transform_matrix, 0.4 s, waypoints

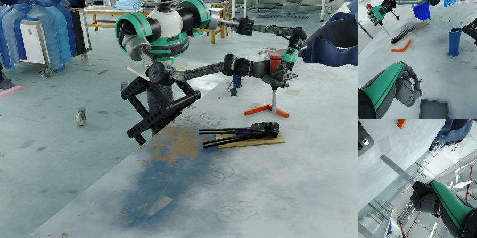R 841 -123 225, 99 -4 -10, 2 98 -19, 0, tips 37 65 102, 19 34 73, 5 32 73, -9 28 70, -21 27 69. L 515 342 53, -25 -14 -96, -30 95 -6, 0, tips 18 -41 106, 19 -54 107, 7 -45 63, -10 -43 56, -22 -42 51. Base. Camera 1503 -1265 720, -67 61 -43, 70 71 -9
right matrix: -0.106 0.022 0.994 0.841 -0.183 0.982 -0.041 -0.123 -0.977 -0.187 -0.100 0.225; gripper: 0.000; thumb: 0.037 0.065 0.102; index: 0.019 0.034 0.073; middle: 0.005 0.032 0.073; ring: -0.009 0.028 0.070; little: -0.021 0.027 0.069
left matrix: -0.920 -0.302 -0.250 0.515 -0.274 0.952 -0.139 0.342 0.280 -0.059 -0.958 0.053; gripper: 0.000; thumb: 0.018 -0.041 0.106; index: 0.019 -0.054 0.107; middle: 0.007 -0.045 0.063; ring: -0.010 -0.043 0.056; little: -0.022 -0.042 0.051
base: 0.000 0.000 0.000

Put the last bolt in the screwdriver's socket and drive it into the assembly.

right matrix: -0.112 0.021 0.993 0.841 -0.183 0.982 -0.041 -0.123 -0.977 -0.186 -0.107 0.225; thumb: 0.034 0.072 0.098; index: 0.021 0.044 0.052; middle: 0.005 0.043 0.055; ring: -0.010 0.040 0.050; little: -0.022 0.041 0.048
left matrix: -0.683 -0.633 -0.364 0.525 -0.522 0.772 -0.363 0.266 0.511 -0.058 -0.858 0.061; thumb: 0.021 -0.057 0.095; index: 0.023 -0.037 0.095; middle: 0.006 -0.045 0.063
